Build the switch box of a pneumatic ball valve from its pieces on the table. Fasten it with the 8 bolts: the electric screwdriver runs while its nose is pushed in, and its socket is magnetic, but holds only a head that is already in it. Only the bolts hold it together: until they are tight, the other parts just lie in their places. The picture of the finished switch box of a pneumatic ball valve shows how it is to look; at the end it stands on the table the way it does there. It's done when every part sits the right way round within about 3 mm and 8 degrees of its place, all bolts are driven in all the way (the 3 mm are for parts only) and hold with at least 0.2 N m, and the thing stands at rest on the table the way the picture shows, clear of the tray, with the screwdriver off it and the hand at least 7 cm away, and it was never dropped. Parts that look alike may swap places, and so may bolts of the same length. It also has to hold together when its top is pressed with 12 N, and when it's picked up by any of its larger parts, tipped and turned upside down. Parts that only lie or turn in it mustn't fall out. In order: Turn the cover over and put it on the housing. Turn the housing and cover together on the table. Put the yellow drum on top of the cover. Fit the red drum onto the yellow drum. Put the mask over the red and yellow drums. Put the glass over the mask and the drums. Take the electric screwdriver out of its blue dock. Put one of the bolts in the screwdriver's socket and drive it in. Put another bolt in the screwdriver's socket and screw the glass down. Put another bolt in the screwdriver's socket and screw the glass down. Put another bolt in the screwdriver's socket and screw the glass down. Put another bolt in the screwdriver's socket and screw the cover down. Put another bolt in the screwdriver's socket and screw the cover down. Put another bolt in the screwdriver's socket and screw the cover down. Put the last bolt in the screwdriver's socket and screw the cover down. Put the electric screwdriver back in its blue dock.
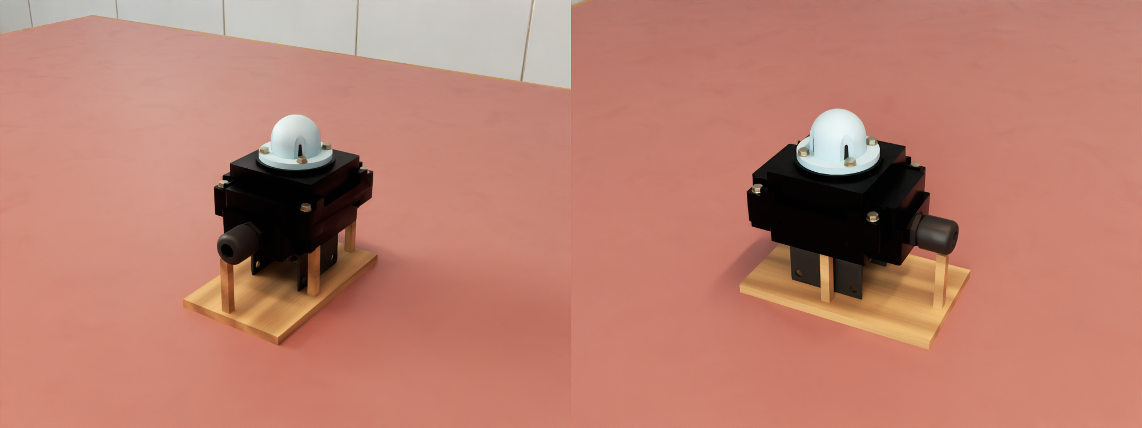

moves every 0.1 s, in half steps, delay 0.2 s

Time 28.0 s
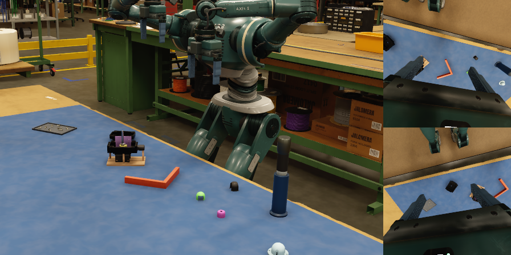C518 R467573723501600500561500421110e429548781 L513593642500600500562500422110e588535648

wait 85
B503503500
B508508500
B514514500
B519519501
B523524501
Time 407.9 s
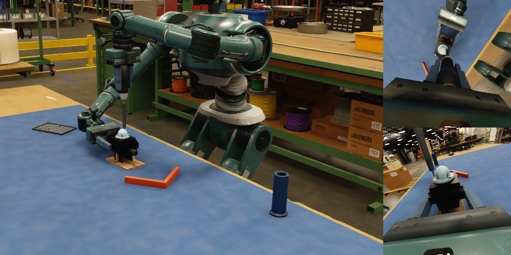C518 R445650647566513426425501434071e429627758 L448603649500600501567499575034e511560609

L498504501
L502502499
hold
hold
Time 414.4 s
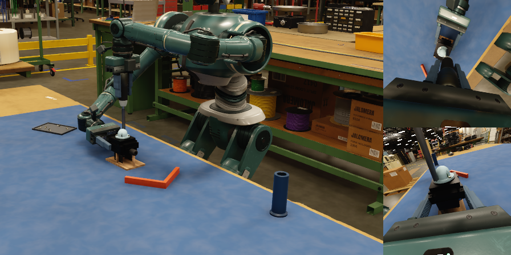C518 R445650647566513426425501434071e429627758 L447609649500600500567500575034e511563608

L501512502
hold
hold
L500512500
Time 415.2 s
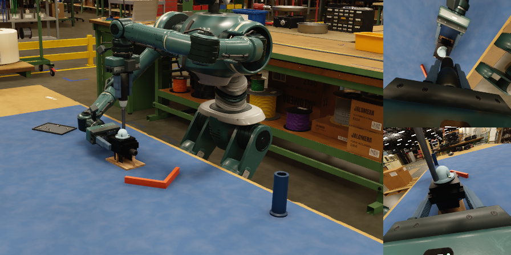C518 R445650647566513426425501434071e429627758 L447609649500600501566499575034e511563608

Le494548499
hold
hold
hold
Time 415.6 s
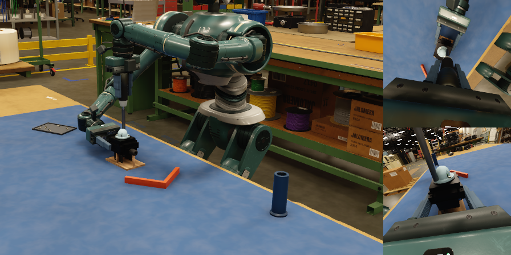C518 R445650647566513426425501434071e429627758 L447609649500600500567500575034e510566608

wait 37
L501508502
L501502502
L501490502
L502480499
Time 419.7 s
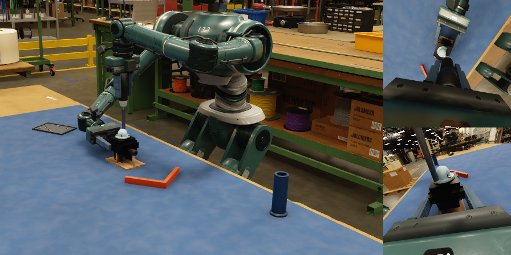C518 R445650647566513426425501434071e429627758 L447609649500600500567500575034e510568608

L502466499e503472500
R499500498500500500514 L502454499e503456503
R499500498500500500513 L498462501
L498474501
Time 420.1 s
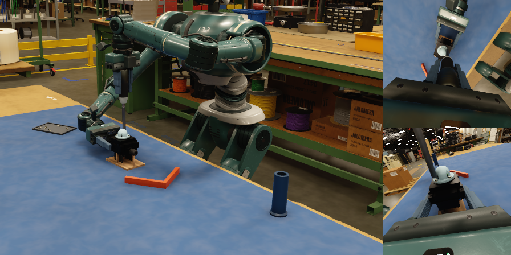C518 R445650647566513426425501434071e429627758 L448605649501600501567499574034e510566609

hold
hold
R497500505
R490500510
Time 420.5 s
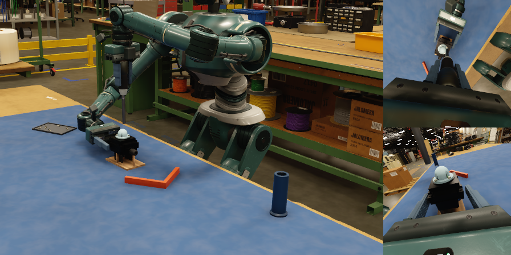C518 R445650647566513426425501434084e429627758 L448599649501600501567499574034e510561609

R479498525
R466494538503500500500 L500498500
R458492550512500496500
R453492554522500489500e470462540
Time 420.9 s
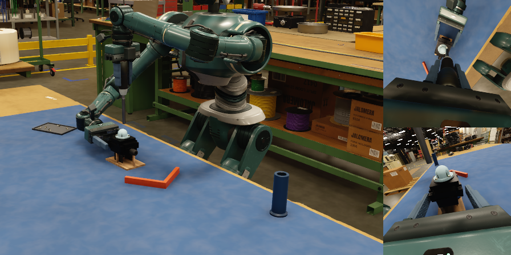C518 R443650649566513426425501434084e428626760 L448599649501600501567499574034e510561609

R453494559545502482500
R449494564564506474460
R451494566574512473460
R452494568579518474460
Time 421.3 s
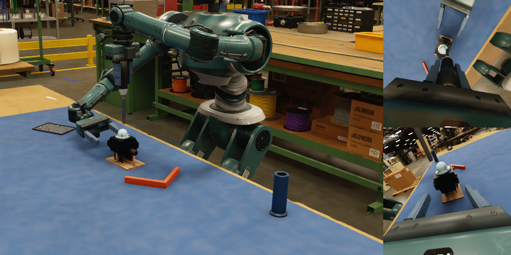C518 R433649661567522429425519436084e422619769 L447599649501600501567499574034e510561609

R453496566582524474460
R456498567581532476460
R455502565580540478460
R452506565579546482466
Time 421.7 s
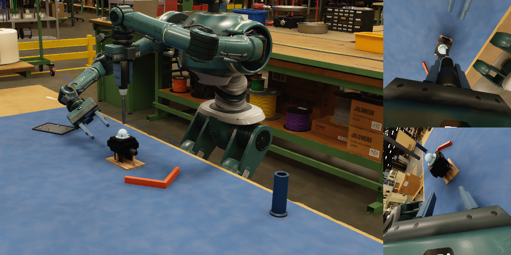C518 R423647675565546440427561469052e414604776 L448599649501600501567499574034e510561609

R449504564578554485500
R449502564574558489500
R448502566572566493500
R448502569569572496500
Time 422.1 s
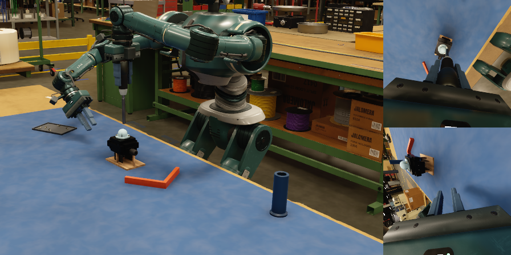C518 R413648689555569453437571532016e411592782 L447599649501600501567499574034e510561609

R448504569564576499500
R448508569559580503500
R445510568555586507500
R443510570550590511500
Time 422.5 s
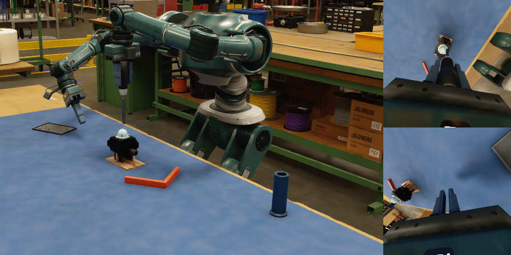C518 R402648703537587469471543586009e410583787 L448599649501600501567499574034e510561609

R445516565543592514500
R450522562538592518500e503484513
R459532551530582517500
R469538538521568516500
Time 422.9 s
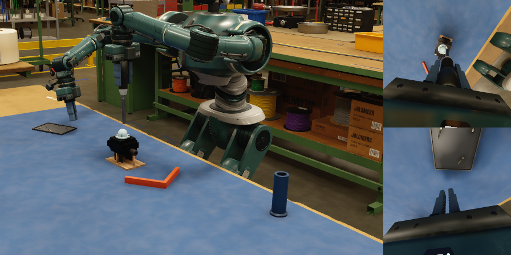C518 R390651718516598486531508595009e411579791 L448599649501600501567499574034e510561609

R483534524513542513500
R493524511505520506500
R498510501501506502500
hold
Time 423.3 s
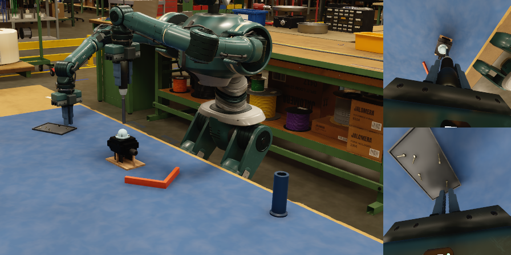C518 R384658726501600499572500570009e411579792 L447599649501600501567499574034e510561609

hold
hold
R500500500500500500500
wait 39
R501502502500502500500
R500506503500508500500
R498512504500512500500
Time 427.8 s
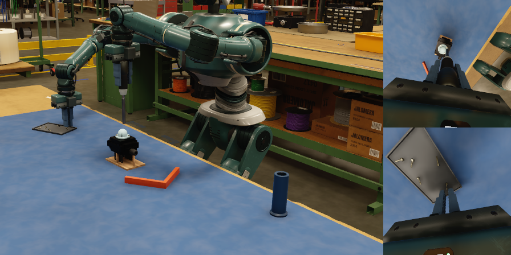C518 R383659726500600500574500567009e411579791 L448599649501600501567499574034e510561609

R495516504500514500500
R497516503500512500500
R498510501
R498504501
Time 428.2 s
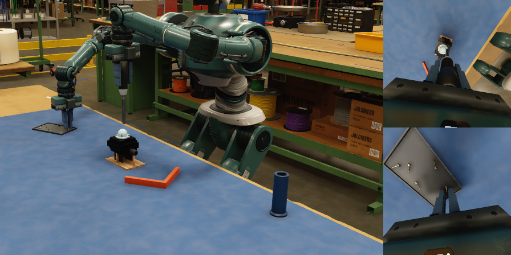C518 R383662727500600500579500561009e411580791 L448599649501600501567499574034e510561609

R501502502
R501502502500500500503
R500500500500500500503
R500500500500500500497
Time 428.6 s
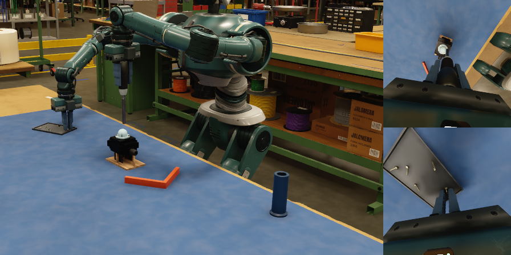C518 R383663727500600500580500560009e411580791 L447599649501600501567499574034e510561609

hold
hold
hold
hold
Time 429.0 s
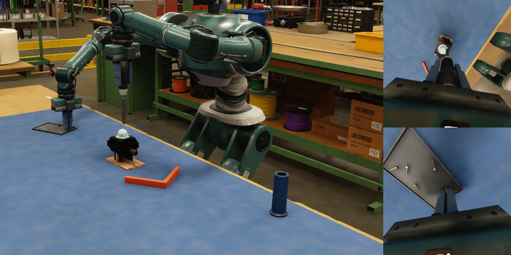C518 R383663727500600500580500560003e411580791 L448599649501600501567499574034e510561609

hold
R498500501
hold
R498502504
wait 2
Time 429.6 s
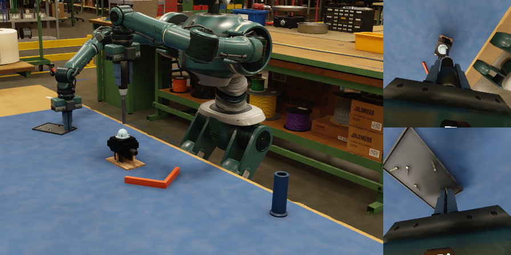C518 R383663727500600500580500560003e411580791 L448599649501600501567499574034e510561609

R500502500
R500502500500500500495
hold
R500500500
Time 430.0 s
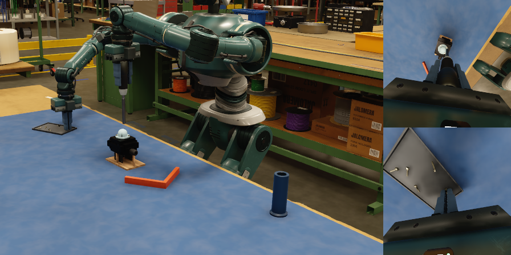C518 R382663728500600500580500560004e411580791 L448599649501600501567499574034e510561609

R499494498
R502482496499494498500
R508464488496480495500
R516456479490460490500
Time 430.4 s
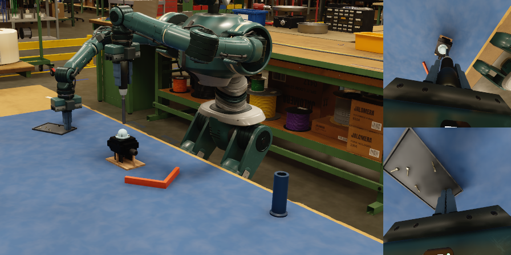C518 R382663728500600500580500560001e411580791 L447599649501600501567499574034e510561609

R526454466482436484500 L498498501500498500500e501492502
R537462457475420482500 L495498504500488500500e503480503
R542470447468412482500 L492496506500474500500
R544478443462410485500 L489494509498458501500e492480509
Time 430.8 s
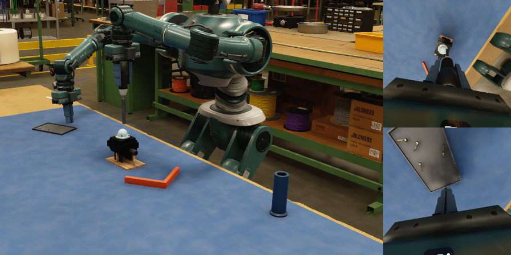C518 R387654722510599492554502584002e412579792 L447599649501600501566499575034e510561609

R547486441457412489500 L484494513500444500500
R547490441452416492500 L481494515500438500500
R549490440447418495500 L481496515500434500500
R549490440441422497500 L480496516500432500500
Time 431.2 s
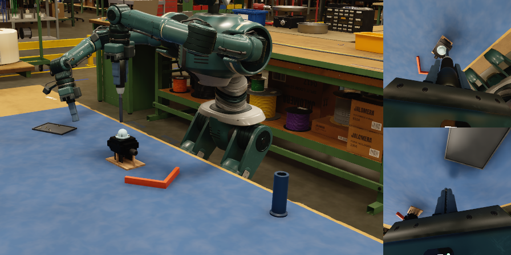C518 R396650710529593477495526597002e411580789 L445598651501600501537499593034e508557611

R549490440439428501500 L481496515500434500500
R550490438434432505500 L481496515498434501500
R549490437431436507500 L481496515498434501500
R546492436426442511500e504538476 L480498516500434500500
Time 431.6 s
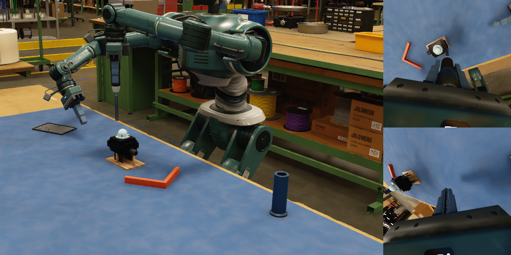C518 R406647697548579461449561561002e410586785 L441598654500600501489499599034e504555615

R545494438425448512500 L480498516500434500500
R545492438420454516500 L481500515500432500500
R546492439420460519500 L481504515500434500500
R545492438420468522500 L480506516500434500500
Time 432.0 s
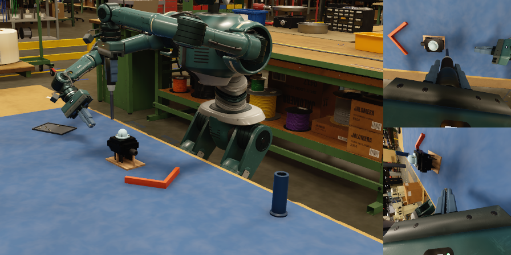C518 R416646684562558447431572498002e411595780 L437598657500600500443500582034e501553619

R545492435418474526500 L480506516500434500500
R542492440419482527500 L484508513500436500500
R540492444422488528500 L492514509500444500500
R533496455432496524500 L497518505498458501500
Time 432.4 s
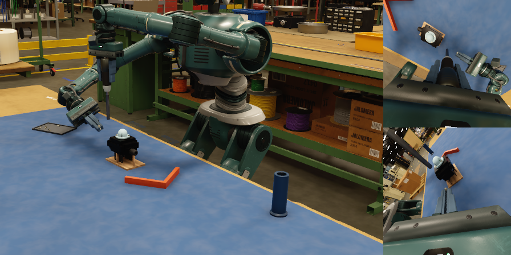C518 R426644671567533434427542446002e415607775 L433599661500600500411500546034e497552623

R525498467453498518500 L497518503500476500500
R516498482472500513500 L498516501500490500500
R506498492 L500512500
R502498499496500501500
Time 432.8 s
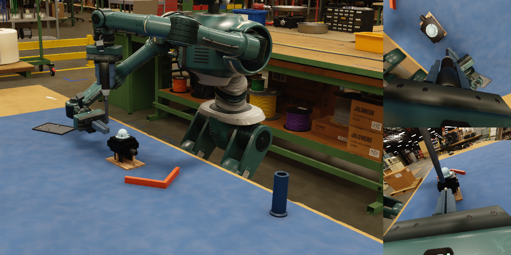C518 R432643662566514427426504433002e422619771 L432603662500600500402500522034e496553624

hold
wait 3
L500500500
hold
hold
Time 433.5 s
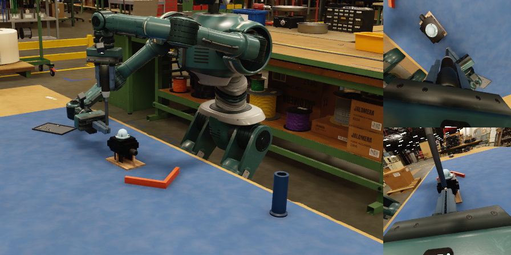C518 R432643662566512426425501433002e424621770 L432605662500600500402500521034e496554624

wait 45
L502502499
L500506497
L500508497
L500506500500508500500
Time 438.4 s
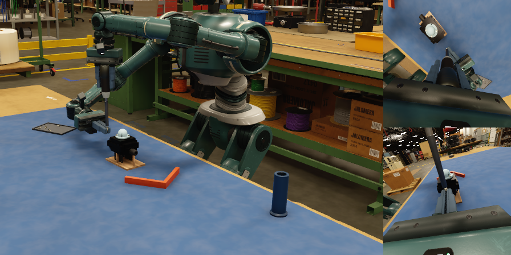C518 R432643662566512426425501433002e424621770 L433605662500600500402500521034e496554624

L501502502500526500500
L501500502500550500500
L503500500501574502500
L502500499503588500500
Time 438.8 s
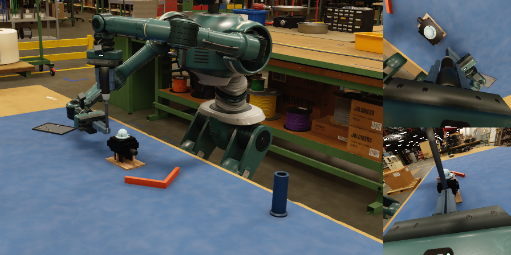C518 R432643662566512426425501433002e424621770 L432606662500600500406500534034e496555624

L499498498502594499500
L498498501502594499500
L501498502503594500500
L503498500503596500500
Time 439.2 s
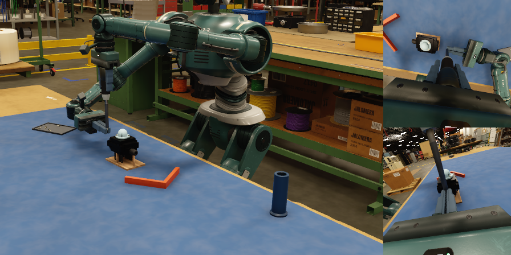C518 R432643662566512426425501433001e424621770 L432607661501600500445500583034e496557623

L502500499503594500500
L502500499502594499500
L502500499502590499500
L500500500502582499500
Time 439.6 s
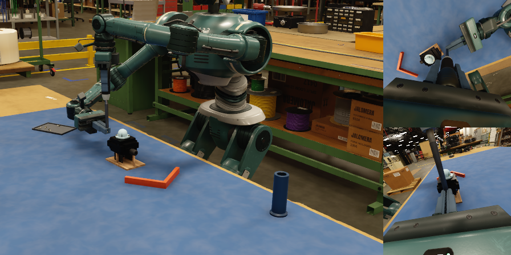C518 R432643662566512426425501433001e424621770 L432607661501600501511499599034e496559622

L500500500502568499500
L500500500502550499500
L503500500502526499500
hold
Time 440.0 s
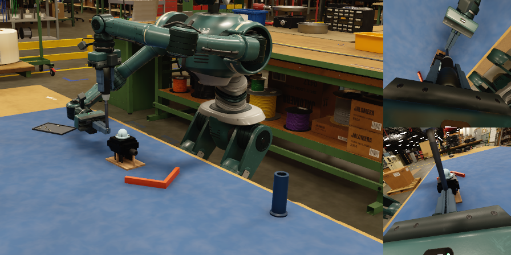C518 R432643662566512426425501433001e424621770 L431607661501600501562498579034e495560622

hold
hold
hold
hold
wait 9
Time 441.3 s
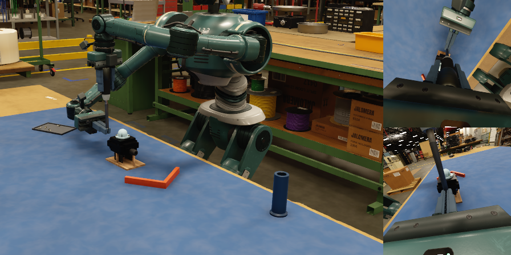C518 R433643662566512426426501433002e423621770 L431607661501600501567498574034e496560622

R500500500500500500540
R500500500500500500540
R500500500500500500540 L500500500
R500500500500500500540
R500500500500500500540
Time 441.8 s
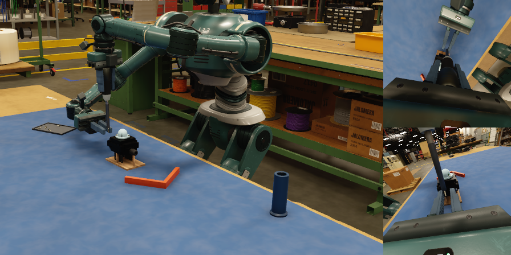C518 R432643662566512426426501433020e423621770 L432607662502600502567497574034e495561622

R500500500500500500540
R501500502500500500540
R501500502500500500532
hold
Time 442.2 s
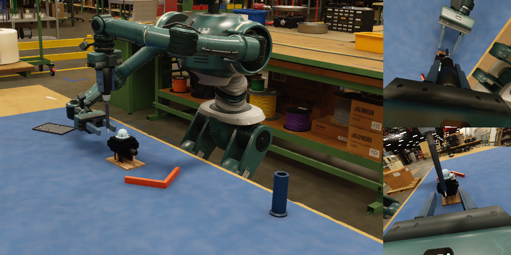C518 R432643661566512426425501433056e423621770 L432607661502600502567497574034e495561622

hold
hold
hold
L500496500
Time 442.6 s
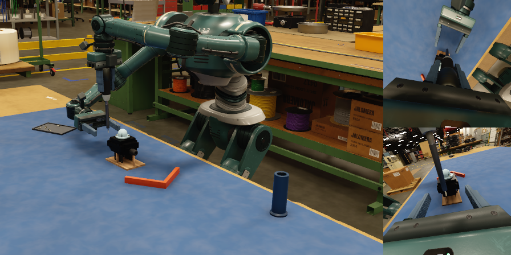C518 R432643662566512426425501433084e423621770 L432607661502600502567497574034e495561622

L499490498
L500480497
R502502499 L508462491
R502502496 L518448480498500501500
R506506492 L529448463
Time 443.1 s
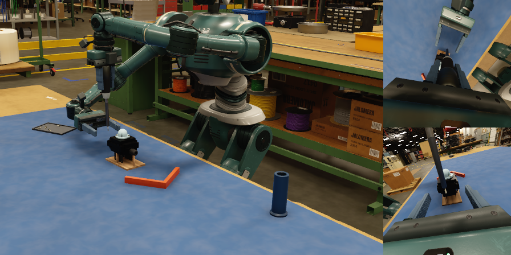C518 R432643662566512426425501433084e423621770 L432605661502600502567497574034e495560622

R513510487 L538458448
R516516482 L545476438500500500500
R516518479 L548492438
R518516475501500502500 L543510442500500500500
